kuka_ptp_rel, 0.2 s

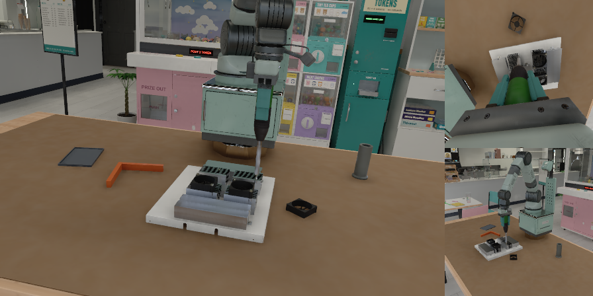R joints -25 24 -8 121 6 35 103, 377 94 234, 0 0 -100, 100 0 0, 37. Camera 1210 152 428, -93 -17 -33, -20 98 7

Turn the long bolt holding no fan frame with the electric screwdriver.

PTP_REL {A1 1.16, A2 -0.18, A3 1.19, A4 0.23, A5 -0.45, A6 -0.33, A7 -4.04}
GRIP(0.0)
